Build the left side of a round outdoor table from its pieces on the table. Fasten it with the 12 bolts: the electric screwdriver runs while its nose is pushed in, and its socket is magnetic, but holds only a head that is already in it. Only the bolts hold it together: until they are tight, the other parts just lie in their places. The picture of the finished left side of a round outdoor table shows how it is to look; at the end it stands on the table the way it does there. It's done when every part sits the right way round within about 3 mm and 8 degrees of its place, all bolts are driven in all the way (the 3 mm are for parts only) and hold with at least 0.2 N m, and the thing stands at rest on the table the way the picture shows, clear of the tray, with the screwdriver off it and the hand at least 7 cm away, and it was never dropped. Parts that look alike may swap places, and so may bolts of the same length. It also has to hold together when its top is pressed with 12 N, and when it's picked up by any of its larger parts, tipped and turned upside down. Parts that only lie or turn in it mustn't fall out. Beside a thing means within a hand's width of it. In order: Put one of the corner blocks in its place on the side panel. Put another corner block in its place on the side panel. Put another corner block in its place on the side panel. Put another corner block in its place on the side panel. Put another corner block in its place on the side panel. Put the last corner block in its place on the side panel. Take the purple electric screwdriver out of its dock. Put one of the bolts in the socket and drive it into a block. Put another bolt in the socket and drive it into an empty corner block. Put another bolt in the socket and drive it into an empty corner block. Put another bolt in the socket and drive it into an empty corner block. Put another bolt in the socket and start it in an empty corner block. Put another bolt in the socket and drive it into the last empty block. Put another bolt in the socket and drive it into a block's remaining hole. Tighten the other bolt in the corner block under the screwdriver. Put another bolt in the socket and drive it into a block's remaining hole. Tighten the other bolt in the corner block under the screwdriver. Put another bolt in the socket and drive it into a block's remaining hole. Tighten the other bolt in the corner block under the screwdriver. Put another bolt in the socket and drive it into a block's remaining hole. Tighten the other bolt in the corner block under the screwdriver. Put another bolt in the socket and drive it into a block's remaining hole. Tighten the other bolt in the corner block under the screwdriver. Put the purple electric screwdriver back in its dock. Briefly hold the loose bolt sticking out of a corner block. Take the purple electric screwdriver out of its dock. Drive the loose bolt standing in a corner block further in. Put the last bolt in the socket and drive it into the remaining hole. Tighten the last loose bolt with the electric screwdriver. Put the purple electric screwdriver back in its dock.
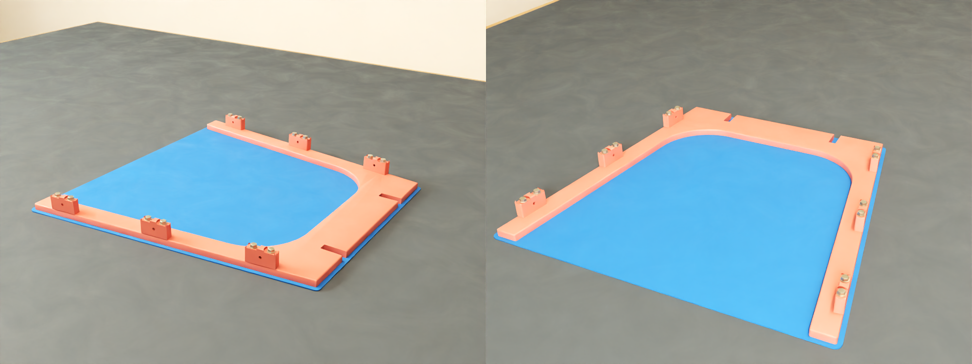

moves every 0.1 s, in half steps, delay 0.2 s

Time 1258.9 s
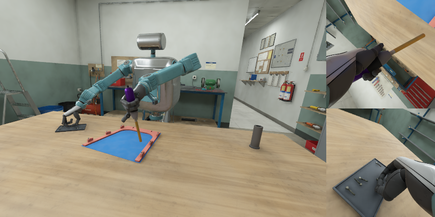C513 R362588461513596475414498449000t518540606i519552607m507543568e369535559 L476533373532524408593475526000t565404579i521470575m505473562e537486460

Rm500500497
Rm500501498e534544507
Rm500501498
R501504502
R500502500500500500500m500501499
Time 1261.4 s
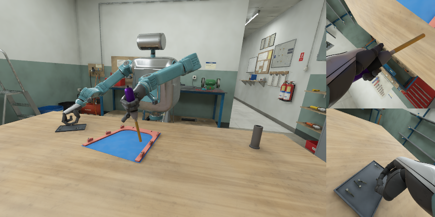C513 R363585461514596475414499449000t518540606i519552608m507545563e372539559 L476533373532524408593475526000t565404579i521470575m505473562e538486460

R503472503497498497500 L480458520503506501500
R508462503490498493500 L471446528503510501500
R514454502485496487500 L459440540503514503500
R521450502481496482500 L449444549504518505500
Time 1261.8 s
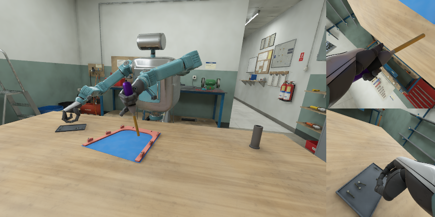C513 R363579461516595472415499448000t518540606i519552608m507545563e370539561 L471525377528525407594475521000t565404579i521470575m505473562e539481461

R525452502478494479500 L440456557504520505500e499466507
R529460502474492476500 L436472563504522505500
R528468503472492477500 L430486568507524506500
R529478502472494477500 L426496570507524506500e483492501
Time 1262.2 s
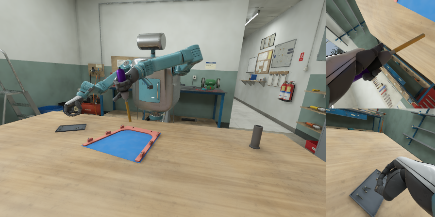C513 R369569461531585458417502444000t518540606i519552608m507545563e368538567 L458516389513528405597478507000t565404579i521470575m505473562e539474462

R530488500473494475500 L426498570504526505500
R530496500473492475500 L428498569504526505500
R530500500472492477500e504518529 L428500569507524506500e474498501
R530498500472492477500 L428498569507524506500
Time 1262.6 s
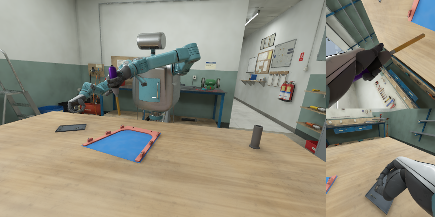C513 R377565460547569445421505439000t518540606i519552608m507545563e369541575 L442515404494531405598482488000t565404579i521470575m505473562e535474462

R531498501473492475500 L428494569504526505500
R530492500472494475500 L430490568504526505500e467494504
R530490500472494475500e509510516 L430486568507524506500
R529486502472492477500 L430480568507524506500
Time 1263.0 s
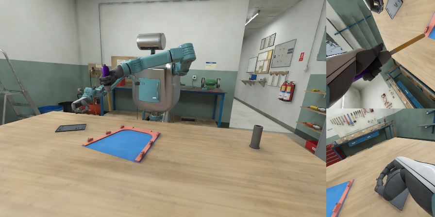C513 R384564459561547436425506434000t518540606i519552608m507545563e371544580 L426515419476534409594486469000t565404579i521470575m505473562e528473462

R530488500474492476500 L431482568506526504500
R531480497473492475500 L433470565504526505500e459480512
R532480499473492475500e486486493 L433472565504524505500
R530480498472494477500e483476486 L433476560504524505500
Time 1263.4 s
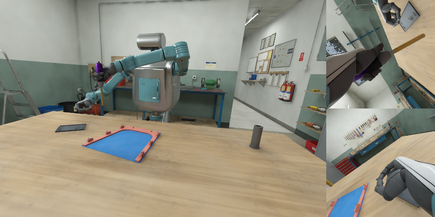C513 R391559459570521432430505429000t518540606i519552608m507545563e371545581 L410510434458535416587491452000t565404579i521470575m505473562e520471464

R529480496472496477500 L437478556504522505500
R534484498474492476500t501505497 L448490549506518504500
R528484499478492479500 L459498536503514503500
R524486500482494484500 L474506525503510501500
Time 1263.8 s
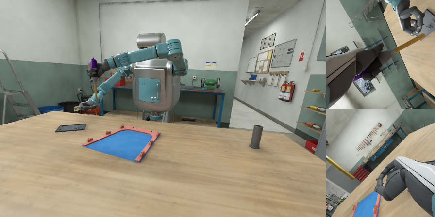C513 R398554458575495434434502425000t518540606i520552608m507545563e368541577 L396506446445536425579495439000t565404579i521470575m505473562e511469467

R518490501486496489500 L489508514
R511494500492498492500 L496506506
L498504501
R502500499
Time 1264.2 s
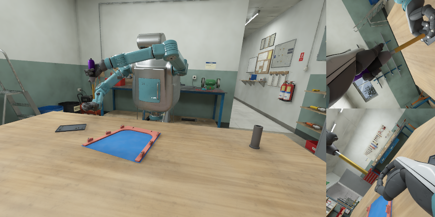C513 R401551459576482437436500423000t518540606i520552608m507545563e368541574 L392508450441536428577496436000t565404579i521471575m505473562e508471467

hold
hold
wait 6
Ri500496497
hold
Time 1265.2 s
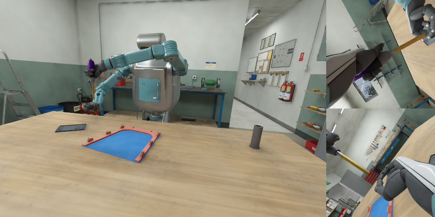C513 R402551458576482438437501423000t518540606i520552608m507545563e369541574 L392508450441536428576496436000t565404579i521471575m505473562e508471467

hold
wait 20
Rt502506497
Ri501496498
hold
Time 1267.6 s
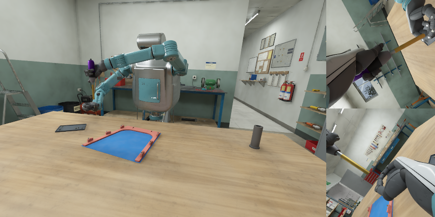C513 R402551458576482438437501423000t518540606i519552608m507545563e369541574 L392508450441536428576496436000t565404579i521470575m505473562e508471467

hold
Rt501506496
hold
hold
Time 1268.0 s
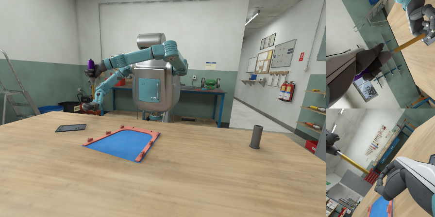C513 R402551458576482438437501423000t518540606i519552608m507545563e369541574 L392508450441536428576496436000t565404579i521470575m505473562e508471467

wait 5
L503500501500494500500
L505502498500484500500
L509502496502474499500
L511500495502468499500
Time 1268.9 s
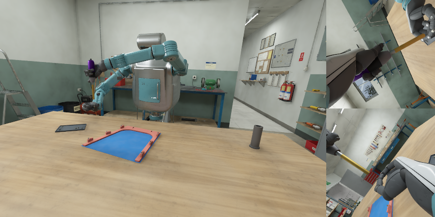C513 R402551458576482438437501423000t518540606i519552608m507545563e369541574 L392508450443536426579496438000t565404579i521470575m505473562e508472467

L513500494499464498500e479502507
L513500494500464500500
L510502498500468500500
L509504500502474499500
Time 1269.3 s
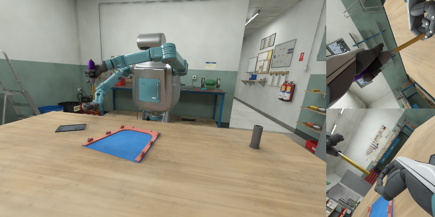C513 R402552458576482438437501423000t518540606i519552608m507545563e368542574 L395509448463536414591496459000t565404579i521471575m505473562e504474468

L507506501502484499500
L504506498
L499506498
L498504501
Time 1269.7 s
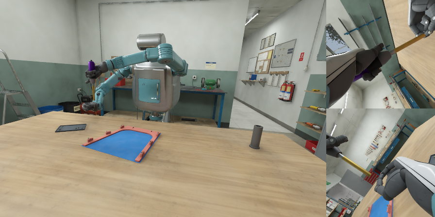C513 R402551459576482438437501423000t518540606i519552608m507545563e368542574 L398510447477536410596496474000t565404579i521471575m505473562e501475469

hold
hold
hold
hold
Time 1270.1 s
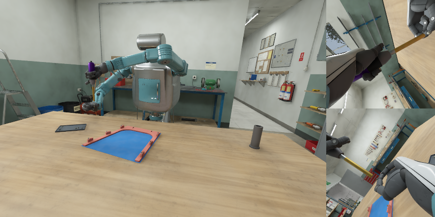C513 R402551458576482438437501423000t518540606i519552608m507545563e368542574 L397511447477536410596496473000t565404579i521471575m505473562e501475469

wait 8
Rt500506496
hold
hold
hold
hold
hold
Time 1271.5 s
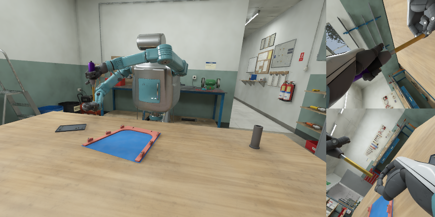C513 R402551458576482438437501423000t518540606i519552608m507545563e368542574 L397511447477536410596496474000t565404579i521471575m505473562e501475469

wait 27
L500500500
L502502499
L503506501
L503508501
L503508501
R500498500 L500506500e499498503
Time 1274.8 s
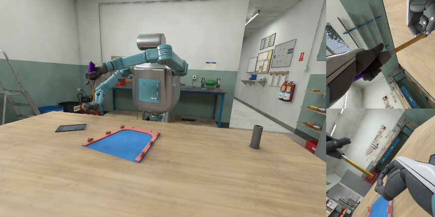C513 R402551458576482438437501423000t518540606i519552608m507545563e368542574 L398512447477536410596496473000t565404579i521471575m505473562e501476469

L500504500
L501502502
L500506500
R500500500
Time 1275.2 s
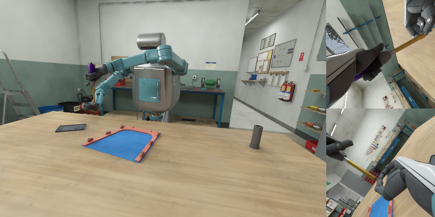C513 R402551459576482438437500423000t518540606i519552608m507545563e369541574 L398513447477536410596496473000t565404579i521471575m505473562e501476469

L500500500
hold
L500500500
hold
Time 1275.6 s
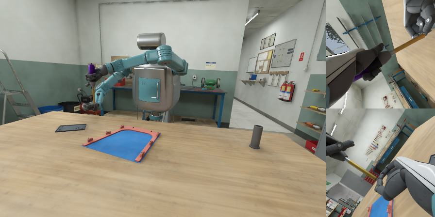C513 R402551459576482438437501423000t518540606i519552608m507545563e369541574 L398514447477536410596496473000t565404579i521471575m505473562e501477469

L498500501
hold
hold
L501500502
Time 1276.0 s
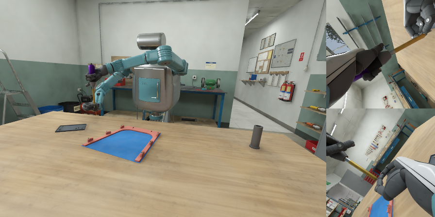C513 R402551459576482438437501423000t518540606i519552608m507545563e369541574 L397514447477536410596496474000t565404579i521471575m505473562e500477469

hold
L500500500
hold
L500500500
hold
L498502501
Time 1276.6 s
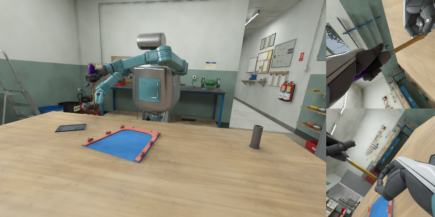C513 R402551459576482438437501423000t518540606i519552608m507545563e369541574 L397514447477537410596496473000t565404579i521470575m505473562e500477469

L498502501500500500500
hold
L500500500
L498500501
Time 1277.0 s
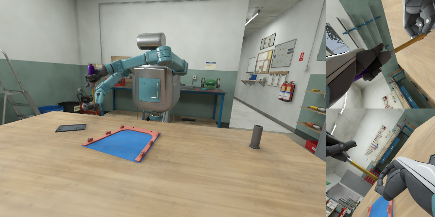C513 R402551459576482438437501423000t518540606i519552608m507545563e369541574 L397515447477536410596496473000t565404579i521471575m505473562e500477469

L500498500
hold
hold
hold
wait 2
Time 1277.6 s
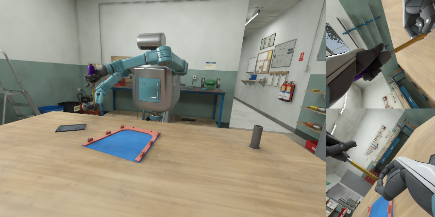C513 R402551459576481438437501423000t518540606i519552608m507545563e369541574 L397515447477536410596496473000t566404579i521471575m505473562e500477469

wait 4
L500496500
hold
L500496500
L500496500
Rt501506495
hold
hold
Ri500496499
hold
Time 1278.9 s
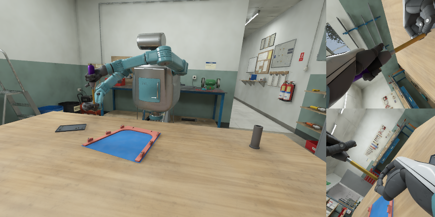C513 R402551458576482438437501423000t518540606i519552608m507545563e369541574 L397514447477536410596496473000t566404579i521471575m505473562e500477469

hold
hold
hold
hold
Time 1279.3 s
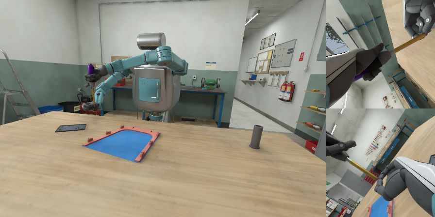C513 R402551459576482438437501423000t518540606i519552608m507545563e369541574 L397514447477536410596496473000t566404579i521471575m505473562e500477469

hold
hold
Ri501496498
hold
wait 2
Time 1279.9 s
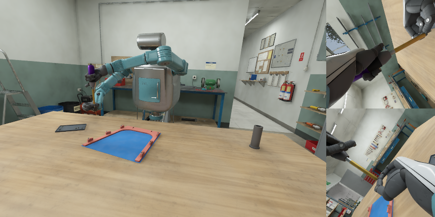C513 R402551459576482438437501423000t518540606i519552608m507545563e369541574 L397514447477536410596496473000t566404579i521471575m505473562e500477469

hold
hold
hold
hold
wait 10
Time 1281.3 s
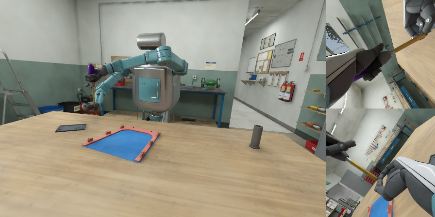C513 R402551458576482438437501423000t518540606i519552608m507545563e369541574 L397514447477536410596496473000t566404579i521471575m505473562e500477469

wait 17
Rt500506496
hold
hold
hold
hold
hold
hold
hold
Rt500503498i500498499
Rt500499500i500501500
hold
Rt500498500i500502500
Rt500497500i500502500
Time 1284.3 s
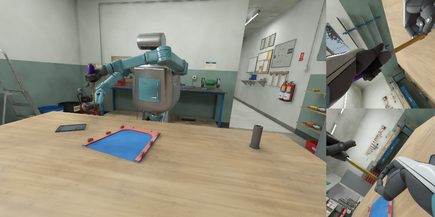C513 R402551459576482438437501423000t518540606i519553608m507545563e369541574 L397514447477536410596496473000t566404579i521471575m505473562e500477469

Rt500495500i500504500
Rt500494500i499508499m500499505
Ri499507500m500500506
Ri499504500m499500506
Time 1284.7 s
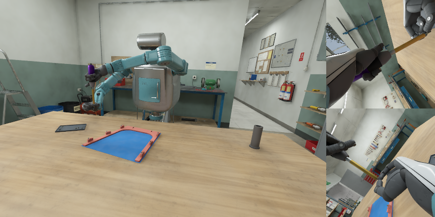C513 R402551459576482438437501423000t518536606i519556608m507545563e369541574 L397514447477536410596496474000t566404579i521470575m505473562e500477469

Rm499500506
hold
Rm500500502
Rm500500502
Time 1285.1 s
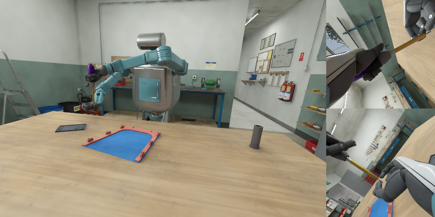C513 R402551459576482438437501423006t518532606i518562608m506544571e369541574 L397514447477536410596496474000t566404579i521470575m505473562e500477469

hold
R497502503
R493506505
R483508512 L500496500
R472510521501500502500t500501501i500499500 L502492499
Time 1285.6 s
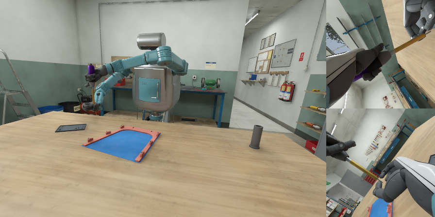C513 R401552459576482438437501423006t518532606i518562608m506544574e368540574 L397514447477536410596496473000t566404579i521470575m505473562e500477469

R465514524506502504500t500502500 L502488499
R461518521510504509500t500502499i500497498 L504484498
R460518513516506512500t500504498i500495498m500500497 L511488495502498499500
R460516504522508514500t500505498i501494498 L521498488500494500500
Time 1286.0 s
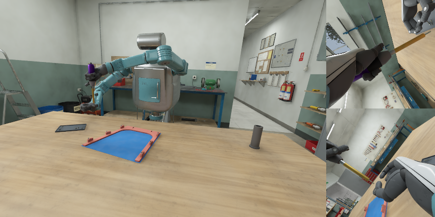C513 R394555463575487436435502424004t518534606i518561608m506544574e365537578 L397512446477536410596496474000t566404579i521470575m505473562e501476469

R464514498525510517500m500500497 L532520479500492500500
R467516495527510521500t500503499m500500497 L544546472502490499500
R470514491527510521500t500502499i500498499m500500497 L552566468502486499500
R472514491529510520500t500502500i500498500m500500497 L554574465500486500500e528542483
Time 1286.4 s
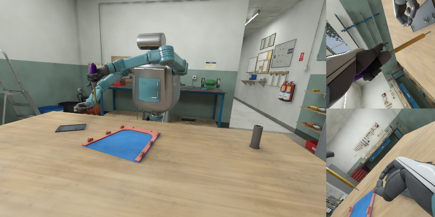C513 R386559463571508430430506429000t518539604i519555606m506544570e364536583 L404517442482536409598496479000t566404579i521470575m505473562e505479467

R468516492529510520500t500502500i500498500m500500497 L551568467500488500500
R465516491529510520500t499497503i499503503m500500503 L547558473500488500500
R467516490529512520500 L536544482500490500500
R469516490529512522500t500497502 L524530489
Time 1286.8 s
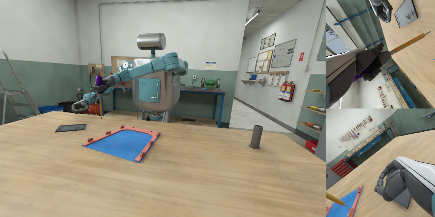C513 R379564461563533430424510436000t518540605i519554606m506544567e371545583 L415531435490536407599496488000t566404579i521470575m505473562e511488464

R471516489528512523500i500501500m500500502 L513514494502498499500
R470516487527510521500m500500502
R470516487529510520500m500500502 L500500500
R468516488529512520500m500500502
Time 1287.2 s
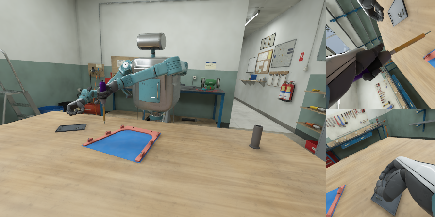C513 R372568459551556434418510444000t518537606i519557608m506544571e373546577 L419535433493536407599496491000t566404579i521470575m505473562e513491463

R471516489529512520500m500500502
R473514488529510520500
R471512489529510522500
R473512488529510522500
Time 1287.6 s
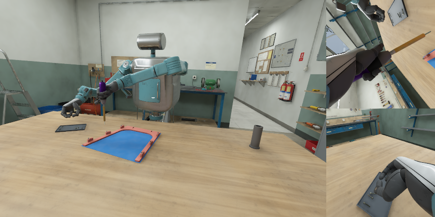C513 R365572457536575445412508453000t518537607i519557608m506543574e373544568 L419536433493536407599496491000t566404579i521470575m505473562e513491463

R471512489527510521500
R471514489527510521500 L500498500501500502500
R475516489526510519500
R480516489523508516500
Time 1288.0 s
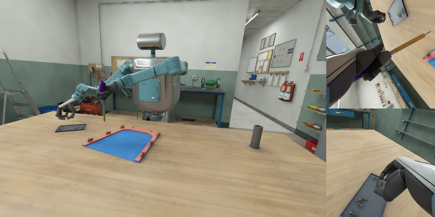C513 R358576455520590460408503461000t518537607i519557608m506543574e374541557 L419535433493536407599496491000t566404579i521470575m505473562e513491463

R485514491516506512500
R491512495510504509500
R495508498506502504500
hold
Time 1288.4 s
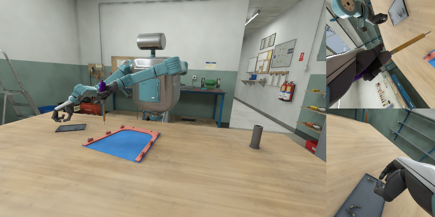C513 R354579454510595472406499466000t518537607i519557608m506543574e377538550 L419535433493536407600496491000t566404579i521470575m505473562e513491463

hold
hold
hold
hold
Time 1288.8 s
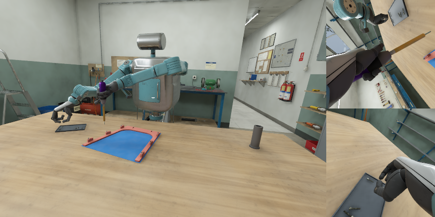C513 R353580454509596473406499466000t518537607i519557608m506543574e377538549 L419535433493536407600496491000t566404579i521470575m505473562e513491463

hold
hold
hold
hold
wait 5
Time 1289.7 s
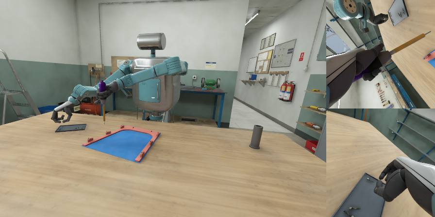C513 R353580454509596473406499466000t518537607i519557608m506543574e377538549 L419535433493536407600496491000t566404579i521470575m505473562e513491463

hold
hold
hold
hold
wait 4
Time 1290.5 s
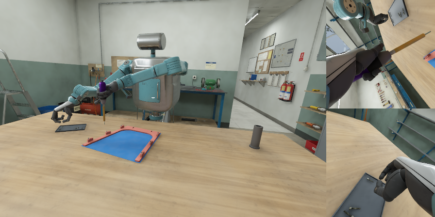C513 R353580454509596473406499466000t518537607i519557608m506543574e377538549 L419535433493536407600496491000t566404579i521470575m505473562e513491463

hold
hold
hold
hold
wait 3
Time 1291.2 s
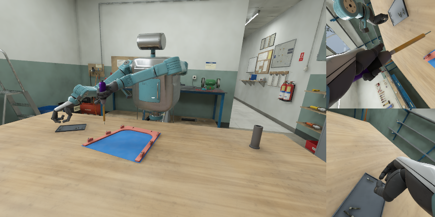C513 R353580454509596473406499466000t518537607i519557608m506543574e377538549 L419535433493536407600496491000t566404579i521470575m505473562e513491463

hold
hold
hold
hold
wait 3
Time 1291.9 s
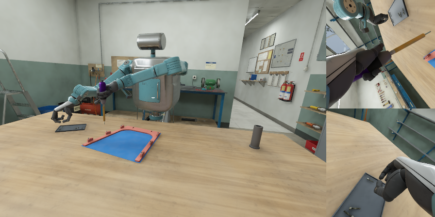C513 R353580454509596473406499466000t518537607i519557608m506543574e377538549 L419535433493536407600496491000t566404579i521470575m505473562e513491463

hold
hold
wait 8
L504500498
L508502494
